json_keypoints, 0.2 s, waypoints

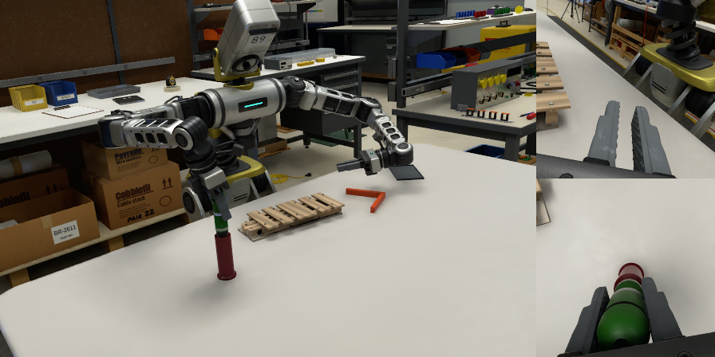R 472 -383 930, 6 25 -97, 98 -22 1, 31. L 314 190 856, -63 -76 -16, -77 64 0, 14. Base. Camera 1396 -961 1398, -74 58 -34, 63 77 -7
{"right": {"points": [464.4, -413.5, 1046.0, 446.9, -377.9, 929.9, 496.7, -388.9, 930.3]}, "left": {"points": [390.3, 281.4, 875.5, 301.5, 201.2, 856.2, 327.4, 179.6, 856.2]}, "base": [0.0, 0.0, 0.000]}

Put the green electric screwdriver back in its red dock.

{"right": {"points": [464.1, -413.0, 1045.5, 451.4, -378.5, 929.4, 491.5, -387.4, 929.6]}, "left": {"points": [390.4, 281.3, 875.4, 301.6, 201.2, 856.1, 327.5, 179.6, 856.1]}, "base": [0.1, 0.0, 0.000]}
